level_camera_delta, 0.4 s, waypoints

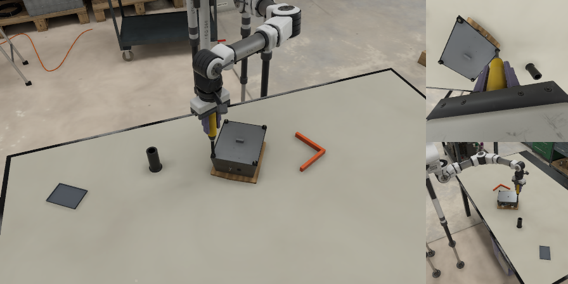R -31 727 775, 0 100 0, -80 0 -60, 30. Base. Camera 954, -3 72 70, 100 4 0

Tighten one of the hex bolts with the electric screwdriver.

R501504499500500499490 B500500500
